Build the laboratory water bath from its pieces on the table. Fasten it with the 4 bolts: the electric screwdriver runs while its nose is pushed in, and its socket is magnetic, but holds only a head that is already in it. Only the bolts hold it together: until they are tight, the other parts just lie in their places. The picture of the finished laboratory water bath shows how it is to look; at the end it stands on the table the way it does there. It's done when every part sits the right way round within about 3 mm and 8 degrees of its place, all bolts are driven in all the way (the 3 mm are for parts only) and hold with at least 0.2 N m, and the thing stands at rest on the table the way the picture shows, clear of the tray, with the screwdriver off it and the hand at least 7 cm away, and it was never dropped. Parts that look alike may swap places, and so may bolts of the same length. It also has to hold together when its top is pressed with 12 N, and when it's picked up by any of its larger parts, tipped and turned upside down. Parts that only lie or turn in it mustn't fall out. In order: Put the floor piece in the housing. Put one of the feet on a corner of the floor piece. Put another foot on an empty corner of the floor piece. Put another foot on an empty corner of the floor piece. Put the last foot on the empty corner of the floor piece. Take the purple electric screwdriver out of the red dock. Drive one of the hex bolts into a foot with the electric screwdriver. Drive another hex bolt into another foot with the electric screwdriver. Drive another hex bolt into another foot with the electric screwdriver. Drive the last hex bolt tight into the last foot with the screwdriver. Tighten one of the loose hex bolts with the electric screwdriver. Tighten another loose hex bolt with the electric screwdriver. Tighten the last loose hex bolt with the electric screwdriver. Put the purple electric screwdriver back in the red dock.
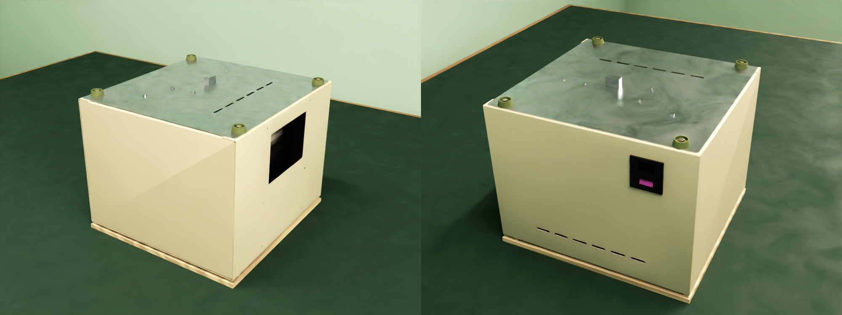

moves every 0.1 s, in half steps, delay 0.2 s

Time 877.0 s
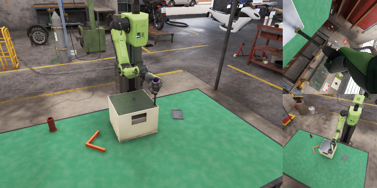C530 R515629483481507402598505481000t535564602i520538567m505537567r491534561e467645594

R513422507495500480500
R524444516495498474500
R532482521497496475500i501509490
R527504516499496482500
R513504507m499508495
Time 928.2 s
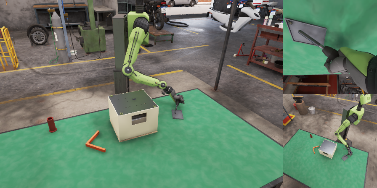C530 R584696569594497465512596524000t535564602i520538567m506537567r491534561e472642586

hold
hold
Rm499508494
Rr499510493
hold
hold
Rm500508494
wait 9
Rm501508494
hold
Rr498509492
hold
hold
hold
hold
Rm499508495r499510493
hold
Rr500510493
hold
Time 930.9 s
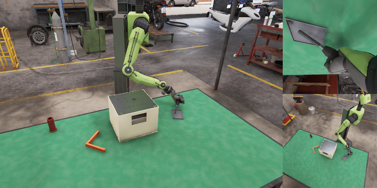C530 R584696569594497465512596524000t535564602i520538567m505537567r490534561e472642586

hold
Ri501508489
hold
hold
hold
hold
Rm500508494
hold
Rr499509492
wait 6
R508488506501500499500
R528468512503498492500i500508490r499510493
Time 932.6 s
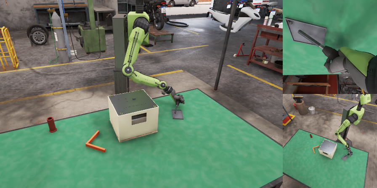C530 R584696569594497465512596524000t535564602i520538567m505537567r491534561e472642586

R546452522506498483500
R558442530510500479500
R562440534517502478500
R559446537521504476500
R555454539526506478500m501508495
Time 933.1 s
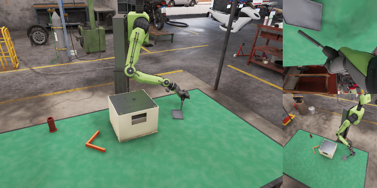C530 R597683575592485464527591532000t535564602i520538567m505537567r490534561e478645589

R552458539527506479500
R549460539527506479500i501508490
R548464537528506480500
R545464537528506483500m500508495
R544464539528504483500
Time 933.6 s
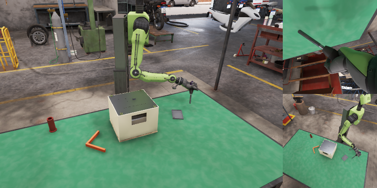C530 R611673584586477455546574549000t535564602i520538567m506537567r490534561e487651596

R544462539530504482500
R544464539531504483500m499508495
R544464539531502483500
R544464539531502486500
R542462540531502486500
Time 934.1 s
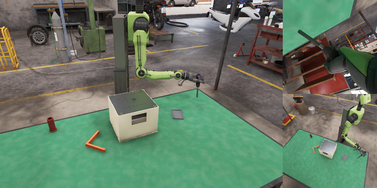C530 R624663594580477445559549565000t535564602i520538567m505537567r490534561e498654607

R542460540531500486500
R542462540531500486500
R542462540530498488500
R529472530521498490500
R513486516
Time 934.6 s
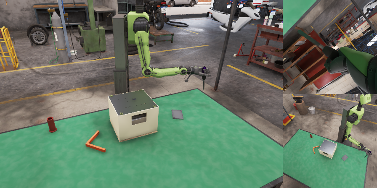C530 R638652605577484438564517575000t535564602i520538567m505537567r490534561e513655619

R500496506503500500500
hold
hold
hold
R499500496r500510493 B500500495
